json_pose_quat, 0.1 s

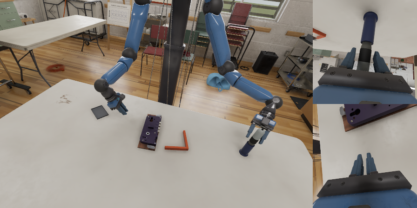R 539 -141 67, -20 47 -86, 98 10 -18, 14. L 524 598 128, 72 -26 -64, 34 94 0, 53. Base. Camera 1161 206 724, -75 -18 -64, -30 95 8
{"right": {"position": [0.539, -0.141, 0.067], "rotation": [0.243, -0.663, -0.701, -0.104], "gripper": 0.014}, "left": {"position": [0.524, 0.598, 0.128], "rotation": [0.418, 0.156, 0.892, -0.075], "gripper": 0.053}, "base": [0.000, 0.000, 0.000]}

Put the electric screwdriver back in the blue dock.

{"left": {"rotation": [0.418, 0.155, 0.892, -0.077], "gripper": 0.062}}
